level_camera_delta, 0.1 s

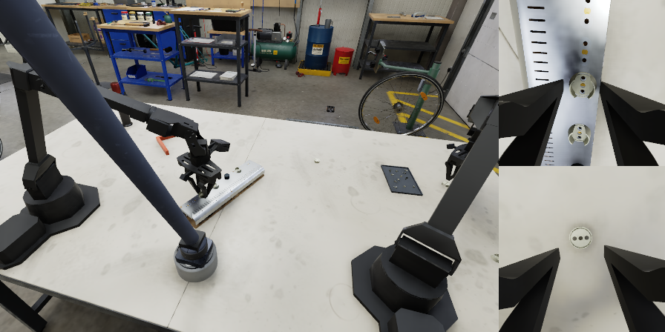R 679 526 645, 1 100 -1, 87 0 49, 37. L -136 520 556, 5 100 -3, -75 6 66, 31. Camera 571, 0 60 80, 100 -1 0

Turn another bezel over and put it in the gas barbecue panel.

R501512501500500500498 L500500500
